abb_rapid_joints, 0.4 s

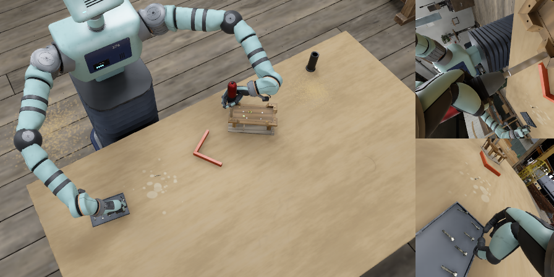R joints 79 54 -87 57 -59 62 83, 605 -247 28, 0 -1 -100, 21 98 -1, 5, tips 15 27 90, 15 52 92, 5 37 62. L joints 88 75 -100 64 -52 126 -56, 496 308 203, 23 -86 -46, 97 26 0, 0, tips 13 -34 102, 17 -40 103, 5 -36 102. Torso joints 202. Base. Camera 1260 -231 1492, -44 27 -86, 51 86 0
T_ROB_R: MoveAbsJ [78.6,53.6,-87.1,56.9,-59.2,62.1,83.2], vmax, fine, tool0;
T_ROB_R: g_MoveTo 5.1;
T_ROB_R: Set_thumb [14.9,26.8,90.3];
T_ROB_R: Set_index [15.3,52.5,91.8];
T_ROB_R: Set_middle [5.5,36.5,62.0];
T_ROB_L: MoveAbsJ [88.0,74.9,-99.6,64.5,-52.1,125.9,-56.1], vmax, fine, tool0;
T_ROB_L: g_MoveTo 0.0;
T_ROB_L: Set_thumb [13.3,-34.4,101.5];
T_ROB_L: Set_index [17.0,-40.1,103.3];
T_ROB_L: Set_middle [5.2,-35.9,101.7];
Set_torso [202.3];
Set_base [0.0,0.0,0.0];

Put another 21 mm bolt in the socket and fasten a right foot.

T_ROB_R: MoveAbsJ [78.6,53.7,-87.1,57.0,-59.2,62.0,83.3], vmax, fine, tool0;
T_ROB_R: g_MoveTo 5.5;
T_ROB_R: Set_thumb [15.3,26.4,91.0];
T_ROB_R: Set_index [15.3,52.6,91.8];
T_ROB_R: Set_middle [5.5,37.1,61.4];
T_ROB_L: MoveAbsJ [88.3,75.3,-99.5,64.9,-52.1,126.0,-55.6], vmax, fine, tool0;
T_ROB_L: Set_thumb [17.7,-57.3,89.3];
T_ROB_L: Set_index [16.1,-21.9,92.8];
T_ROB_L: Set_middle [4.1,-32.4,99.6];
Set_base [0.0,-0.1,0.0];
